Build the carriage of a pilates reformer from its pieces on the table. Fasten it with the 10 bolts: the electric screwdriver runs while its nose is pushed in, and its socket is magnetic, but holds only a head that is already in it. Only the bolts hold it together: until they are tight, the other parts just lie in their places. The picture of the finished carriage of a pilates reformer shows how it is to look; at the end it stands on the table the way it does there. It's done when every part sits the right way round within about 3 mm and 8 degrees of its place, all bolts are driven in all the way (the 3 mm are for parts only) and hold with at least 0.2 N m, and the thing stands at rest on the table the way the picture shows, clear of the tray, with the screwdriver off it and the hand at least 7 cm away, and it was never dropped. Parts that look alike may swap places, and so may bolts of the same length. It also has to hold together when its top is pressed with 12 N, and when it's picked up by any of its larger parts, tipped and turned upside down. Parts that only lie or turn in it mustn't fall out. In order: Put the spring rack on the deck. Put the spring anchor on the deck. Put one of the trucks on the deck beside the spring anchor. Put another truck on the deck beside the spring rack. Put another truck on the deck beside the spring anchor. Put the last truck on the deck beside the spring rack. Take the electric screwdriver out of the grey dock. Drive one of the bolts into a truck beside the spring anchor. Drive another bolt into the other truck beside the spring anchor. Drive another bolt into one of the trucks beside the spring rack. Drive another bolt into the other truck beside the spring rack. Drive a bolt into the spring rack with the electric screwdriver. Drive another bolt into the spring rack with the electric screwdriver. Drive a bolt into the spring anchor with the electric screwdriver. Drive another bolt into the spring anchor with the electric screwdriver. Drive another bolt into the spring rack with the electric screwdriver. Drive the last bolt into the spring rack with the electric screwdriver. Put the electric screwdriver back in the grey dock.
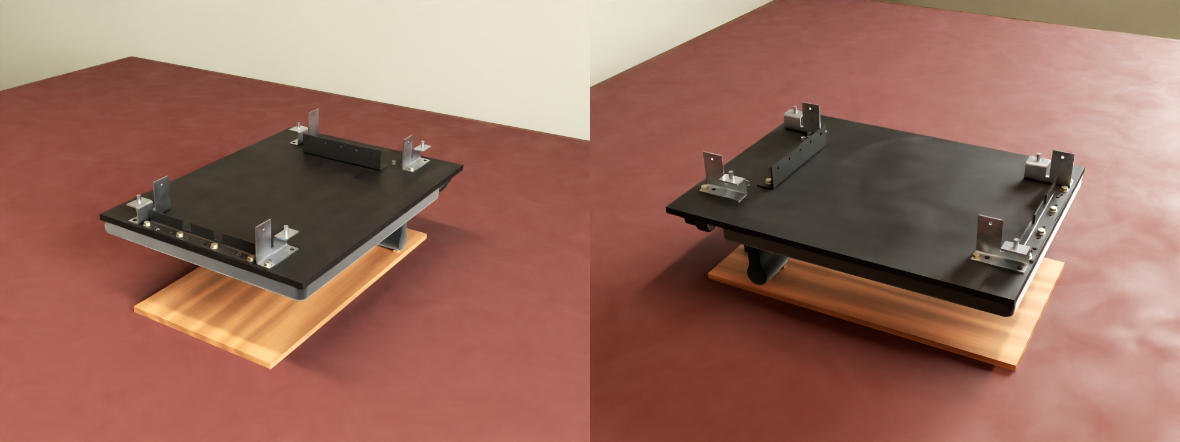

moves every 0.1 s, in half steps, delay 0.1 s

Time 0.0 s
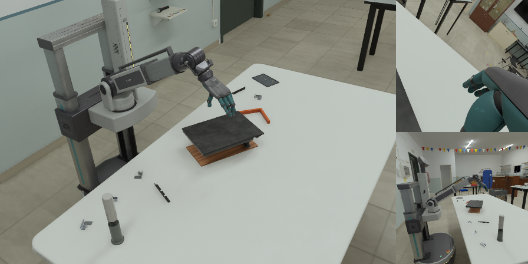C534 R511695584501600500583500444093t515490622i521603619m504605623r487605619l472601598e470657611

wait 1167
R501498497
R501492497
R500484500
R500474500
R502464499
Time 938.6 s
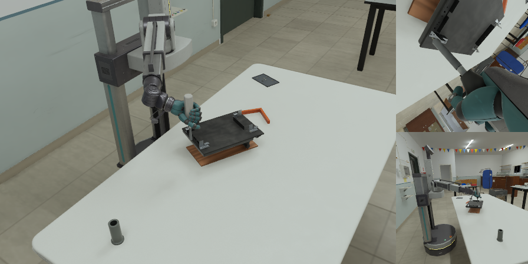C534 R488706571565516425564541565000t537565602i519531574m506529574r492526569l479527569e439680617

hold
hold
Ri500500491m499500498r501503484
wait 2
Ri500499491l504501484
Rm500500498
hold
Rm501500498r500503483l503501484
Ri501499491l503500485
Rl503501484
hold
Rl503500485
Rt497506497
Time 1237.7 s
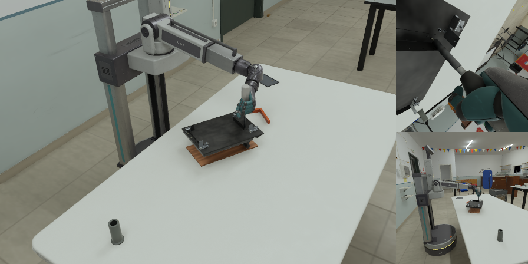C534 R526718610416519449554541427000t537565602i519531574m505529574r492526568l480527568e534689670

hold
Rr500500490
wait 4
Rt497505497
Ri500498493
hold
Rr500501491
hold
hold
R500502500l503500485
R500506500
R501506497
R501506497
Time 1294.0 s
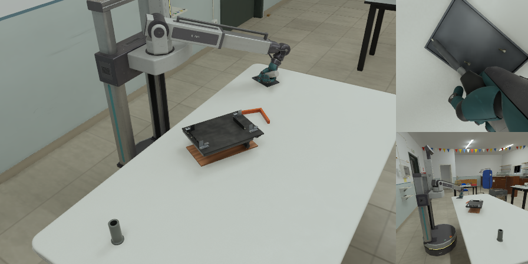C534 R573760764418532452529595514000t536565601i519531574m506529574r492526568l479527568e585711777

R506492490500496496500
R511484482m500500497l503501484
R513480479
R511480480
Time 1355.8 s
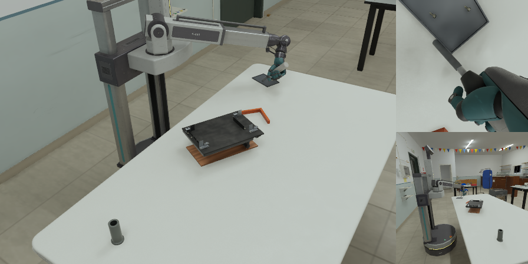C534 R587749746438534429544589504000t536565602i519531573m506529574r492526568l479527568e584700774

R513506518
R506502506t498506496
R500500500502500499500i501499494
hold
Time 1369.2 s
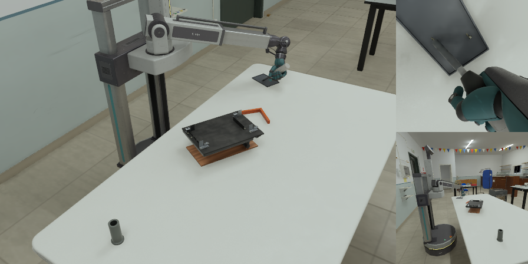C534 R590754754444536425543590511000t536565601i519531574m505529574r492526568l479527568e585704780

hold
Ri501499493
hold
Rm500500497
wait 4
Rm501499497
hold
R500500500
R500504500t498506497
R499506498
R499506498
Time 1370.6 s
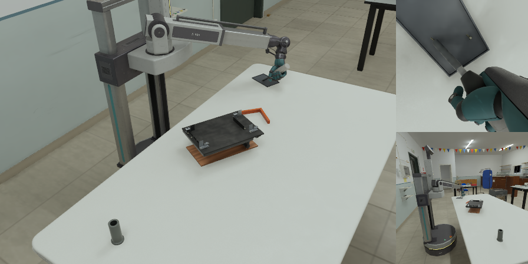C534 R590755754444536426543590511000t536565602i519532573m506529574r492526568l479527568e585704780

R499504498m500500497
Rr501501488
hold
Ri500498494
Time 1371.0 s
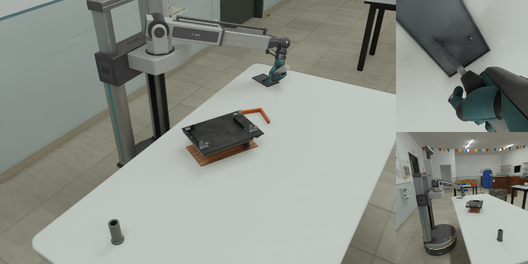C534 R590755754444537426543590512000t537565602i519532573m506529574r492526568l479527568e585705780

hold
hold
Rm499500497
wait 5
Rm501500497
hold
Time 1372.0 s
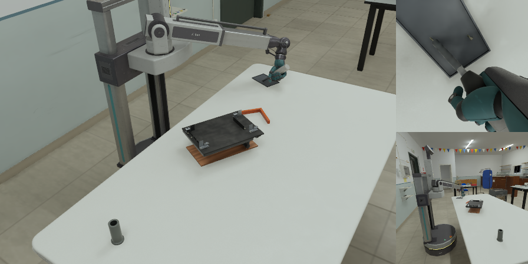C534 R590756754444537426543590512000t537565602i519531574m505529574r492526568l479527568e585705780

Rr500501488
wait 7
Ri501499493
hold
hold
hold
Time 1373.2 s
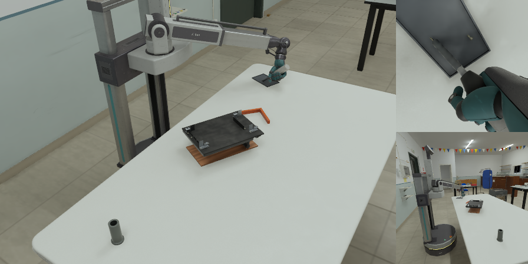C534 R590756754444537426543590512000t537565602i519531573m506529574r492526568l479527568e585705780

hold
hold
hold
hold
Rm500500497
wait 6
R496498498499504498500
R489500497499510498500
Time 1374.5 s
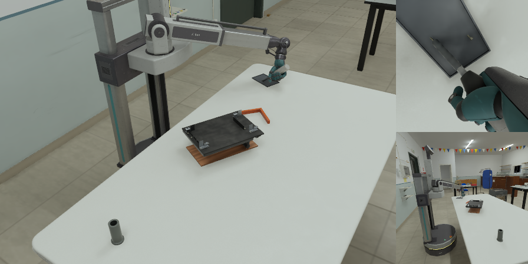C534 R590756754444537426543590512000t537565602i519532573m506529574r492526568l479527568e585705780

R481500499499516498500
R476500498499522498500i500498494
R471498498499526498500
R469498499499528498500m499500497
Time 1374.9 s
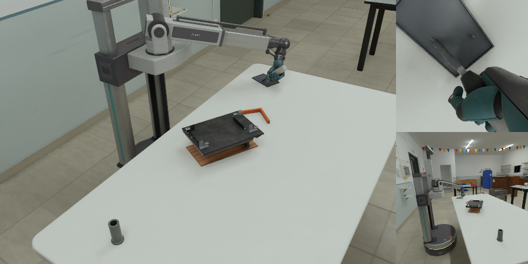C534 R585756754434537434544590506000t537565602i519531574m506529574r492526568l479527568e584705778

R472498500499526498500r500501489
R478500501500522500500
R484500505
R494498510499496498500l504502485
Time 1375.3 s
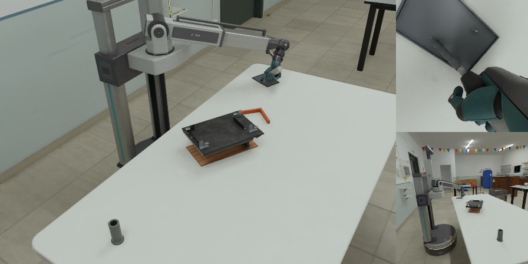C534 R579756755424537447544590499000t537565602i519531574m505529574r492526568l479527568e583705775

R499498514499490498500m501500496
R494498517
R488500519
R485500518
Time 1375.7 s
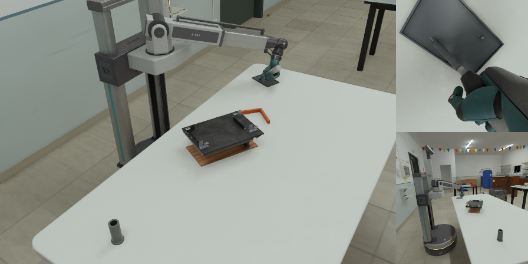C534 R578755759426537443544590500000t537565602i519531574m506529574r492526568l480527568e581705778

R487498517m500500497
R488498516
R487498514l503501486
R487500514i501498493
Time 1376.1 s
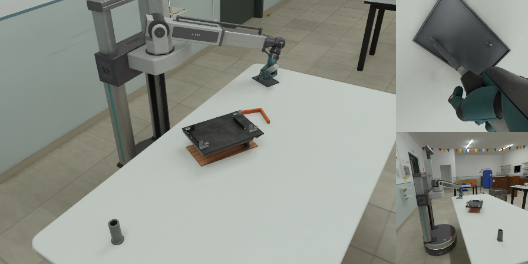C534 R575755762426537443544590500000t537565602i519531574m505529574r492526568l480527568e578705782

R490500510
hold
hold
Rt497506496
hold
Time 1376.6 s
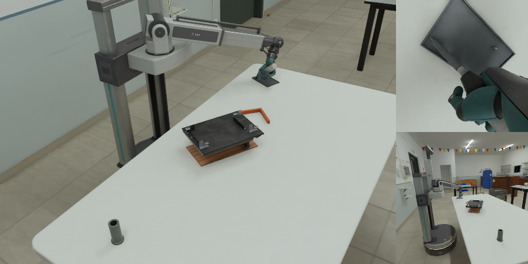C534 R573756764426537443544590501000t536565602i519531574m505529574r492526568l479527568e577705784

Rl503501486
hold
hold
hold
Ri500499493
hold
Rr501501488
hold
hold
hold
Rt498505497
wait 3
Ri501499494
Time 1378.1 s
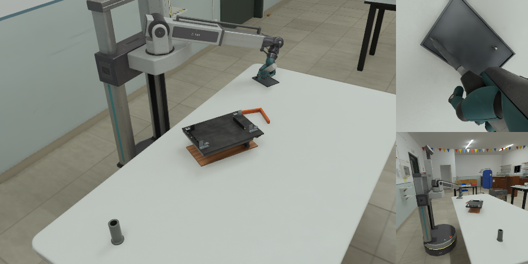C534 R573756764426537443544590501000t536565601i519532573m505529574r492526568l479527568e577705784

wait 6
Rr500501488
Rl503501485
hold
hold
Rm501499497
Ri501498493
hold
hold
Rm500500497
hold
Rt498506497
hold
hold
hold
hold
hold
Ri500499494
Rm499500497
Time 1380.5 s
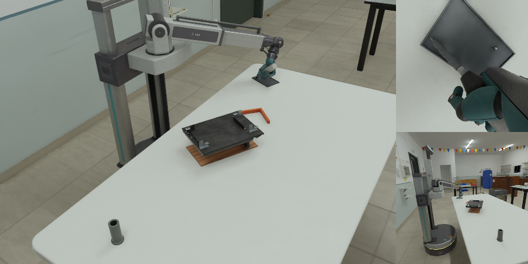C534 R573756764426537444544590501000t537565602i519531574m505529574r492526568l479527568e577705784

hold
hold
hold
hold
hold
Rm501500497
hold
hold
hold
hold
hold
hold
Rr500501489
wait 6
Rm500501497
hold
hold
hold
Rm500500497
hold
Ri501498494
hold
hold
hold
Rm500499497
hold
hold
R500498500
R498498504
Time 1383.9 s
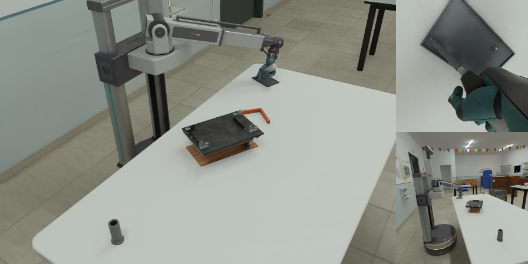C534 R573756764426537444544590501000t537565602i519531574m505529574r492526568l479527568e577705784

R498504504503500501500
R501514497513500506500
R506522490521500513500
R506526490526498517500i500499493
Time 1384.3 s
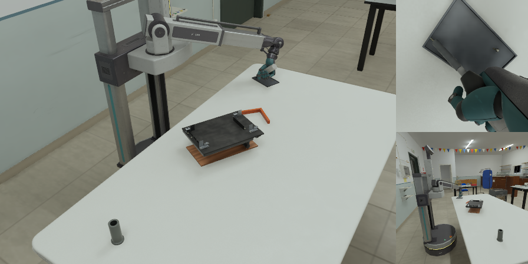C534 R573757765425537445542591504000t537565602i519531574m505529574r491526568l479527568e577706782

R505524493524496509500t497507496
R506516494519490493500r501501488
R503506498511490487500
R498498501497502499500
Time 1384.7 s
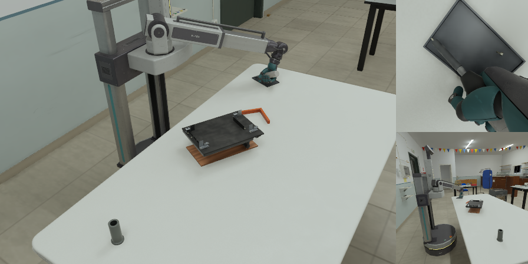C534 R575762764425542450536591522000t536565602i519531573m505529574r492526568l479527568e581708775

R492492502487510514500
R492488502482514522500m500500497
R495490503487510517500
R499500503499498498500
